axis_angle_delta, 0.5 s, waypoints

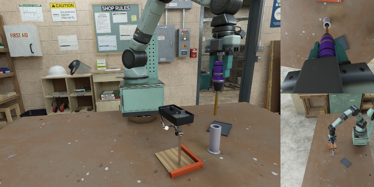R 407 250 322, -1 0 -100, -87 -49 1, 36. Camera 917 -73 391, -97 7 -24, 8 100 -4

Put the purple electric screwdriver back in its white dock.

position: -0.7 0.9 -2.7; rotation: -0.24 -0.47 0.85 0.5; gripper: 2.6
